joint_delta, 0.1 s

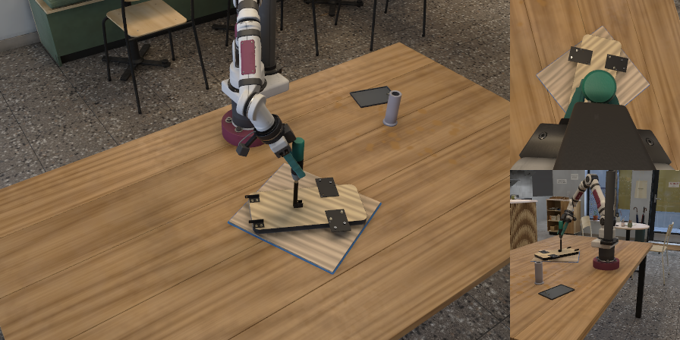R joints 31 29 102 15 70 -141, 387 -97 165, 17 46 -87, 94 -35 0, 30. Camera 1183 -754 1045, -63 42 -65, 55 83 0

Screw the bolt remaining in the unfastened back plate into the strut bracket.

R503495505499500498470
